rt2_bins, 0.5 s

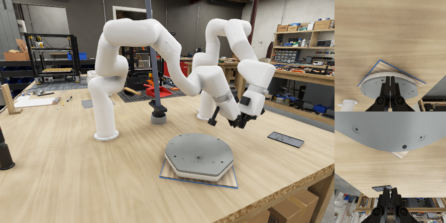R 437 179 143, 0 56 -83, -100 0 0, 11. L 436 239 124, 0 -36 -93, 100 0 0, 2. Camera 978 -419 456, -84 41 -34, 43 90 2

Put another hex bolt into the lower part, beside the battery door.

0 127 132 124 128 128 128 223 128 128 128 128 128 128 255
